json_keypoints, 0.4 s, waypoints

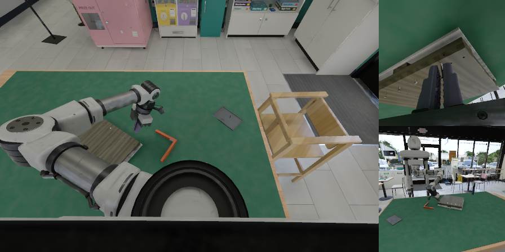R 602 258 91, -30 43 -85, -82 -57 0, 6. Base. Camera 239 0 700, 53 0 -85, 1 -100 0
{"arm": {"points": [638.0, 206.3, 192.9, 612.3, 265.7, 91.0, 590.9, 251.0, 91.2]}, "base": [0.0, 0.0, 0.000]}

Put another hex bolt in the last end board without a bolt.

{"arm": {"points": [649.3, 264.1, 179.6, 596.7, 323.8, 89.2, 583.5, 308.8, 89.2]}}
